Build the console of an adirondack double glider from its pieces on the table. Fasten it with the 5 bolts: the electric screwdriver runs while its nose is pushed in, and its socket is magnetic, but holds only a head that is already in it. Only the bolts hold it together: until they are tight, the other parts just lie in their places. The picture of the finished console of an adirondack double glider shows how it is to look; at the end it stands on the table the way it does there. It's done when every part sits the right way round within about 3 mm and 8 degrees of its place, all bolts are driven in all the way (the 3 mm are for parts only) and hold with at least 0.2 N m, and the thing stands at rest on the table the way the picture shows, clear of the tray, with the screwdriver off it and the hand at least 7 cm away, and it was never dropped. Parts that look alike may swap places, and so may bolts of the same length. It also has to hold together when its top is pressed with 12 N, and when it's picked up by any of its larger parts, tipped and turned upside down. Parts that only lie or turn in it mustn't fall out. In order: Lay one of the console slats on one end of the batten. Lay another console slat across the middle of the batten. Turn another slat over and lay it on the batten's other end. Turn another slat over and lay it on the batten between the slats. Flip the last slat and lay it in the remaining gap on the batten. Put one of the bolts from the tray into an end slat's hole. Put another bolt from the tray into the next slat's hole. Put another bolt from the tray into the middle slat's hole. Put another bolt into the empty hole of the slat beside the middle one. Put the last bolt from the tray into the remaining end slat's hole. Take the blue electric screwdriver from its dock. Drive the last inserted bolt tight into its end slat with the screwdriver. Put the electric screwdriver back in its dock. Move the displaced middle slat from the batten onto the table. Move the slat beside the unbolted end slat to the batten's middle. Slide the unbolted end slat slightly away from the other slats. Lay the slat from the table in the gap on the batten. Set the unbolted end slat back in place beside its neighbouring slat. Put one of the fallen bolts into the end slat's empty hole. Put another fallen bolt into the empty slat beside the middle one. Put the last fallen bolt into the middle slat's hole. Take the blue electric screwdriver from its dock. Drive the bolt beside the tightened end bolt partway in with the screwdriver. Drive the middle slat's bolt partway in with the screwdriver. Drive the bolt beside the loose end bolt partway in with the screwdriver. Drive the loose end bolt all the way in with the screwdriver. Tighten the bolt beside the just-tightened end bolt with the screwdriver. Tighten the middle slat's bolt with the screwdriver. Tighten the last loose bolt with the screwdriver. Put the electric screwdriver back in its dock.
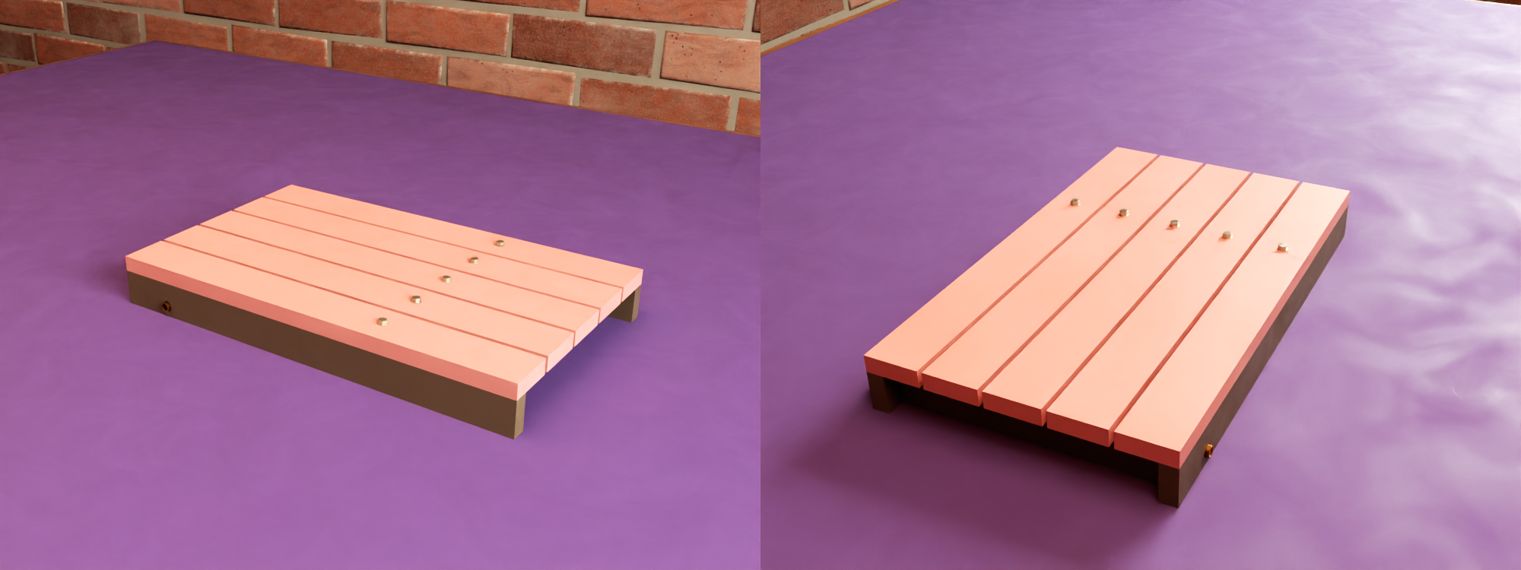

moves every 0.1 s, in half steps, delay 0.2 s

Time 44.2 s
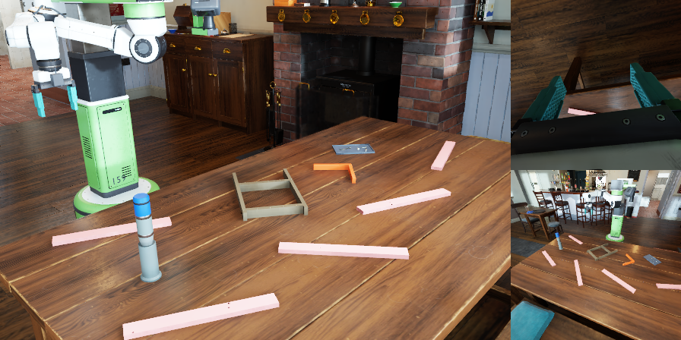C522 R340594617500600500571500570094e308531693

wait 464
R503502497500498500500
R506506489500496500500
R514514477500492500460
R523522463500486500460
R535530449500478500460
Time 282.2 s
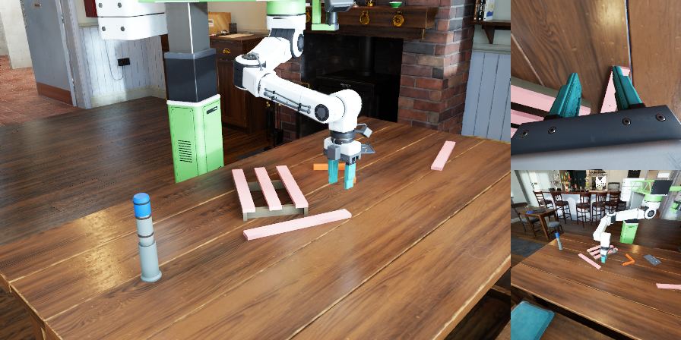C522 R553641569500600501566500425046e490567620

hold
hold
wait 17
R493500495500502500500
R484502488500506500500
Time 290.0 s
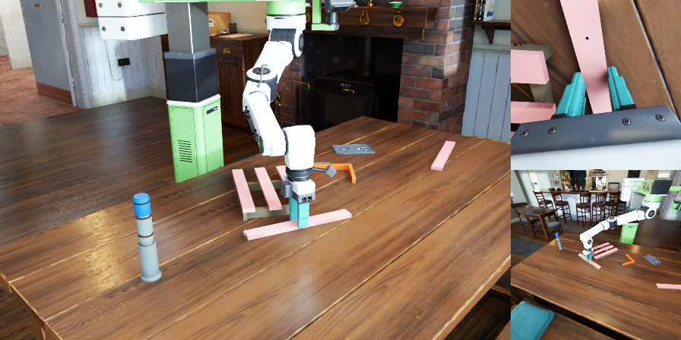C522 R521657542500600501537501407034e498578619

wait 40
R500498500
R501490501
R501480501
R499464501
R497450503500498500500
R491440514500488500500
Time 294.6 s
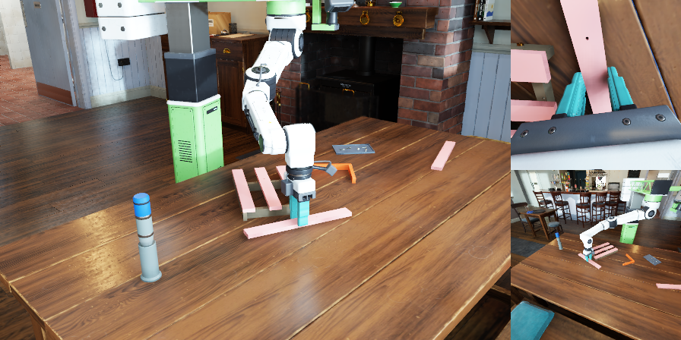C522 R521655543500600501537501407034e497577619

R483440529500478500500
R473450548501464499500
R464464565501454499500
R458474576501446499500
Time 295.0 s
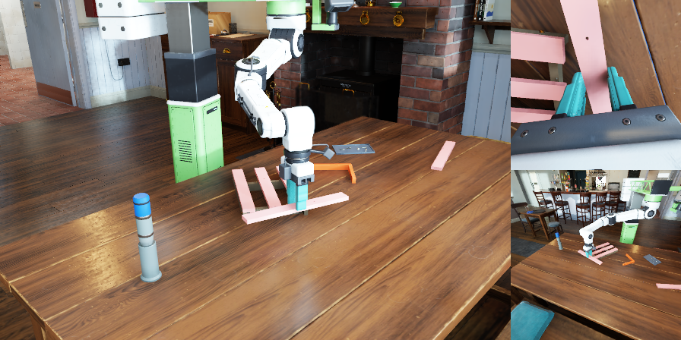C522 R519644545500600500544500410034e488570621

R455480581501440499500
R453488583501438499500
R452494581500440500500
R452504581501440501500
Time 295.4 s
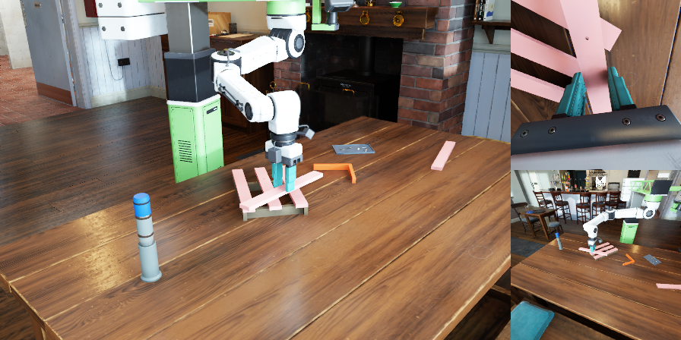C522 R511638561500600500575500434034e469565631

R453512583503440500500
R453520580503440500500e443512568
R454526574501442499500
R463528563501452499500
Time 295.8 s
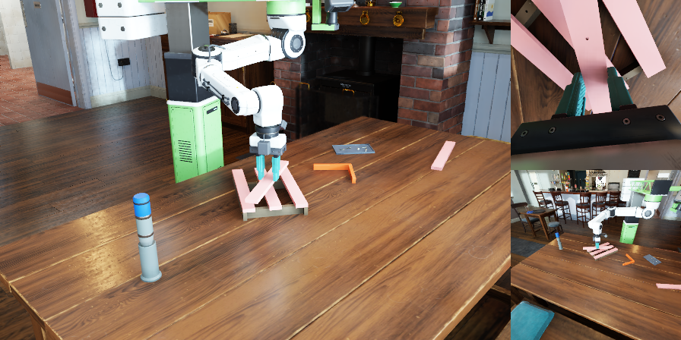C522 R500638578500600500596500473034e454563644

R473524548500464500500
R484518530501478501500
R492514515501490501500
R498506504
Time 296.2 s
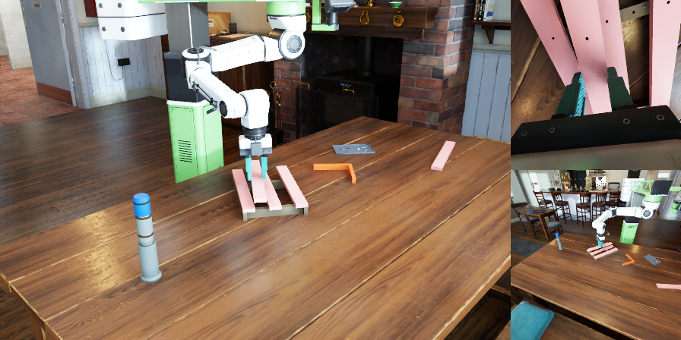C522 R492644591500600500600500509034e445566656

hold
hold
hold
hold
hold
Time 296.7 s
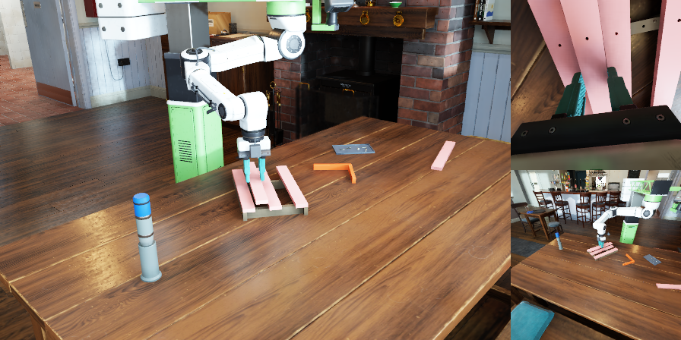C522 R491646593500600501599500513034e444566657

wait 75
R500500500
R499502499
R499504496
R499504496500498500500
R499506496
R499506496
R499508496
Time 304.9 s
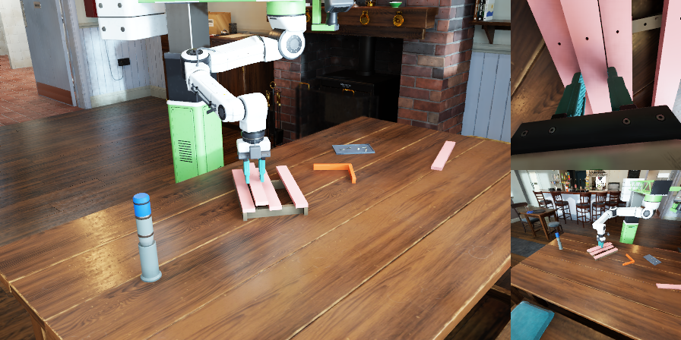C522 R491647592500600501599500514034e444567657

R499508499
R500508500
R501508501
R501508501
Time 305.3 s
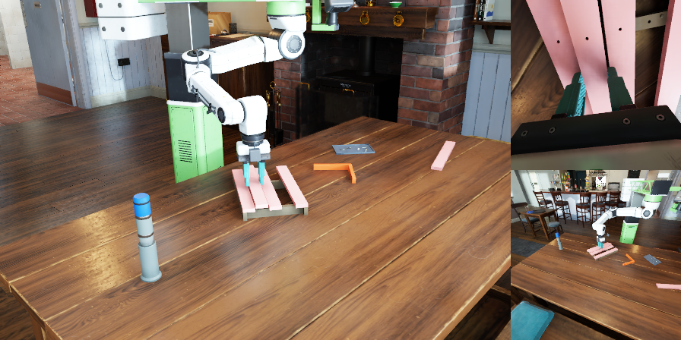C522 R491648592500600501599500514034e445568656

R500506500
hold
R500498500
hold
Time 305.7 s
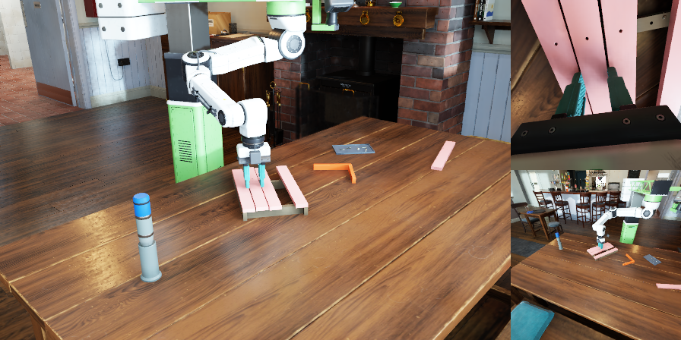C522 R491650592500600501599500514034e445569656

hold
hold
hold
hold
hold
R500500500500500500514
R500500500500500500508
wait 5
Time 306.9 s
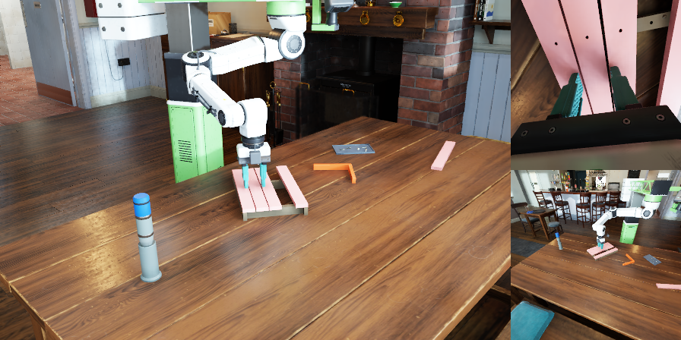C522 R491650592500600501599500514042e445569656

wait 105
R500498500
R501492501
R503482503
R512474508500506500500
R525468513500514500505
R546470524500526500500
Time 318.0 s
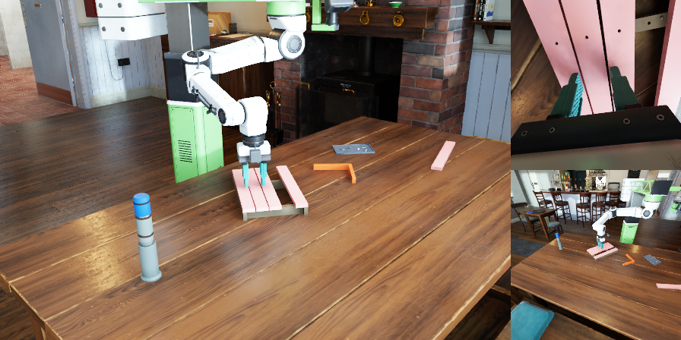C522 R491648592500600501599500514042e445568656

R565476536500536500500
R583482547500546500500
R594486553500552500500
R596490556500552500500e521512470
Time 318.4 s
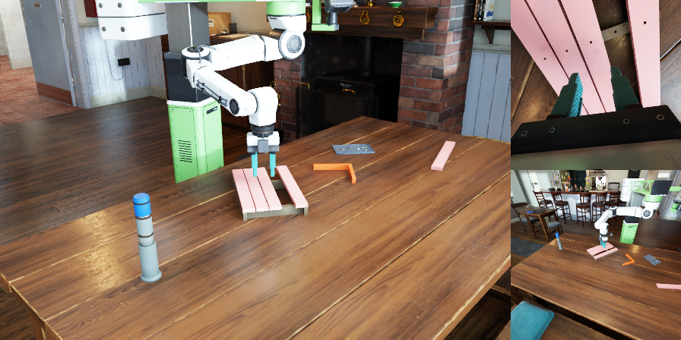C522 R500642597500600501600500496046e445565655

R593492556501554499500
R592490554501554499500
R594488553500554500500
R595492554500554500500e548524451
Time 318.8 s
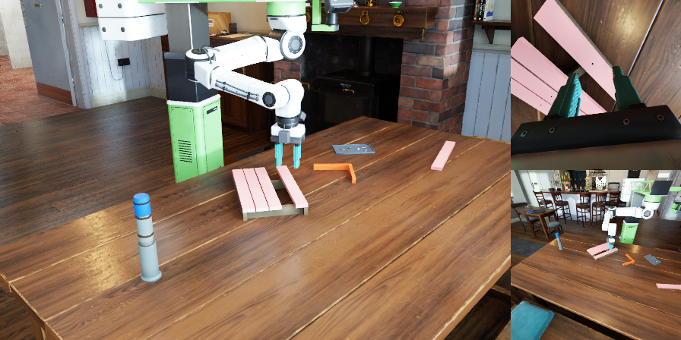C522 R520640609499600501591501459047e450566649

R598496555499554499500
R596496556500554497500
R593494556501554499500
R592494554500554500500
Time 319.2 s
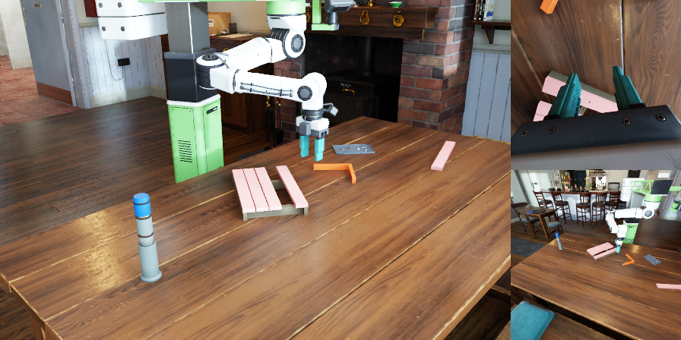C522 R540638621500600500568500427047e460570638

R595496554500554500500e595536447
R595494554500554500500
R593494556500554500500
R595494554500554500500
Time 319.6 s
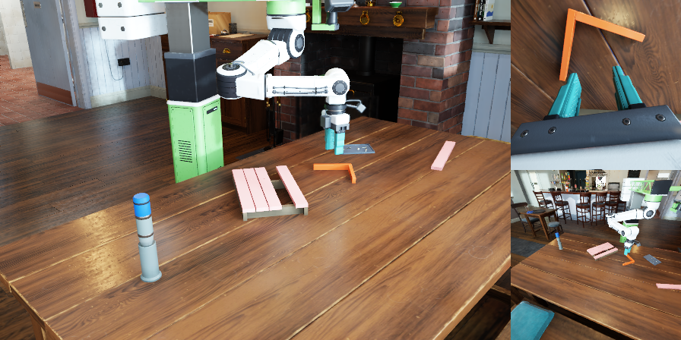C522 R560637633500600500534500406047e478577627

R594496553500554500500e615534475
R594498553500554500500
R592500554500554500500e615512485
R594500553499554499500e618494488
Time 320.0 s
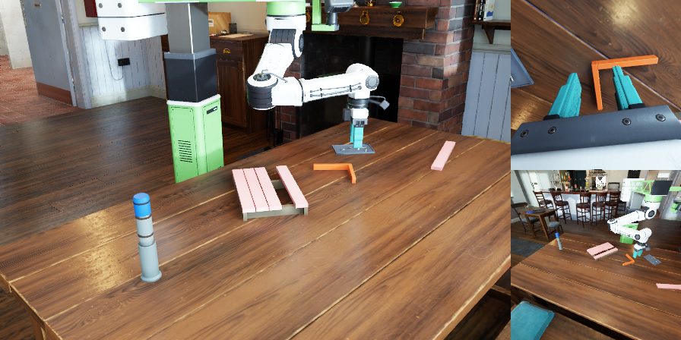C522 R580636644499600500495500400047e503583619

R596500553499554499500
R598502555500554497500
R598504555501554499500
R598504555500554500500
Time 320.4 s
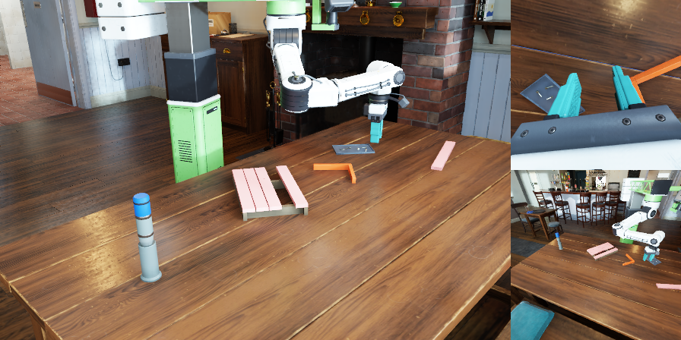C522 R601636656499600500457500410047e529585617

R596504556499554499500
R592506554499554499500
R592508551499552499500
R594508553500552497500
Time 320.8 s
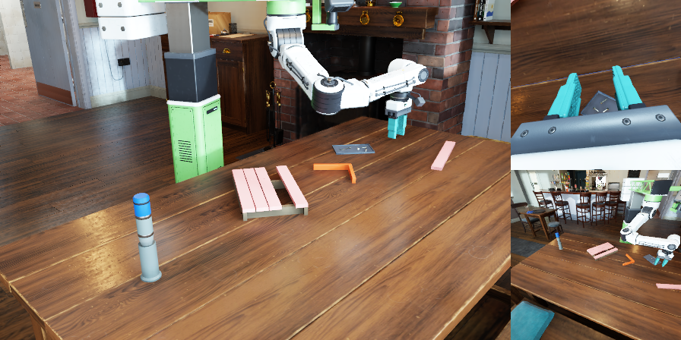C522 R621637668499600500425500434047e553588624

R595508554500554497500
R596508556500554500500
R596508559500554500500
R593508556499554499500
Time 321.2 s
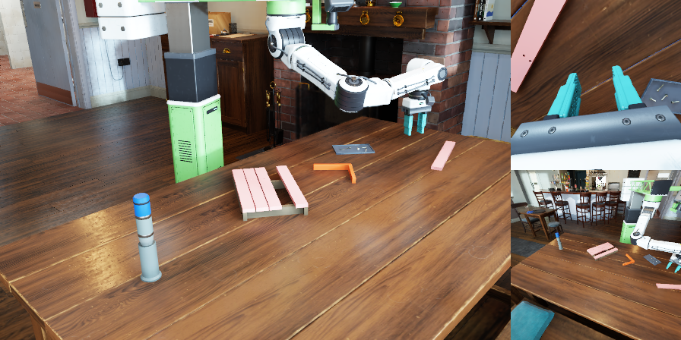C522 R641639680499600500405500468047e573590635

R592508551500554497500
R594506550500552497500
R591506547499552499500
R583512544499548499500
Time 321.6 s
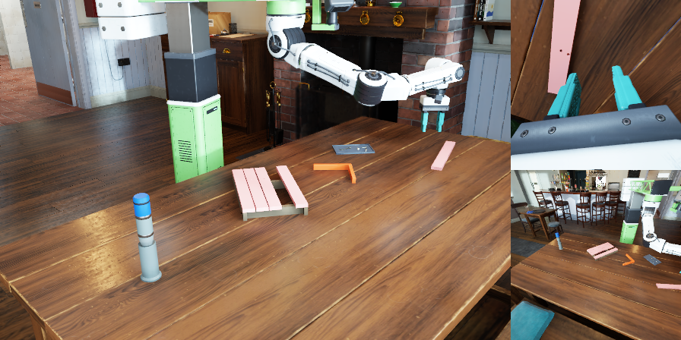C522 R661641692499600500400499508047e591588651

R572520538500540497500
R553526525500528497500
R533528513497518497500
R515524502
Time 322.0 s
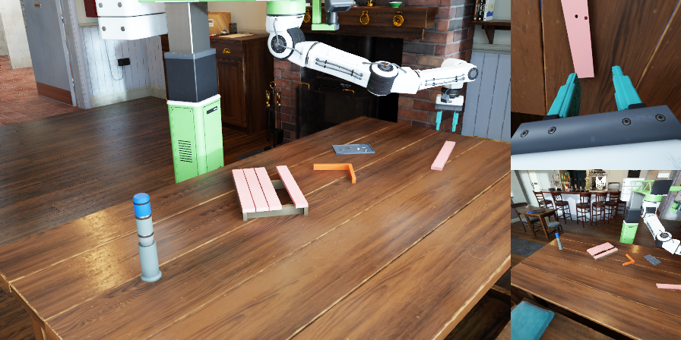C522 R679644703498600501409498541047e604584669

R507518499500502497500
hold
R500502500
hold
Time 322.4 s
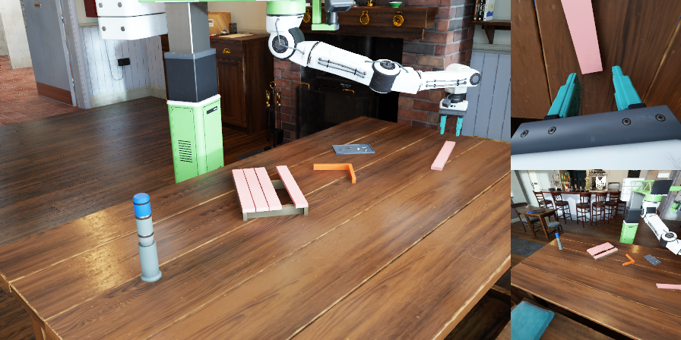C522 R683650705499600500413499549047e606585676

hold
hold
hold
hold
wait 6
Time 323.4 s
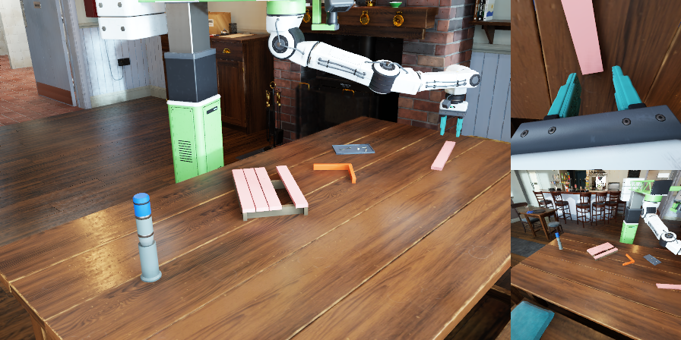C522 R683650705500600500413500548047e606585675

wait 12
R500500500
R501506499
R503512500
R504522499
R506528497
R506532497
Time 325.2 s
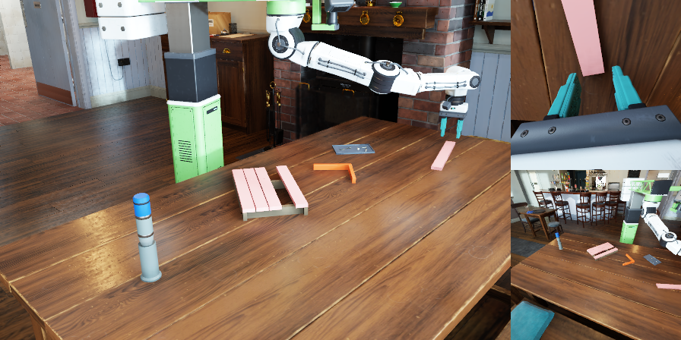C522 R684652705500600500413500548047e606585676

R503528500
R500518500
R500510497
R500504497
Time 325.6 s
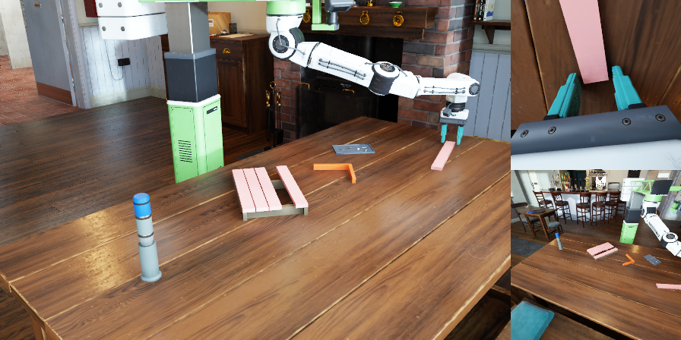C522 R684658704500600500412500548047e607587679

hold
R500500500500500500497
R500500500500500500496
R500500500500500500509
R500500500500500500497
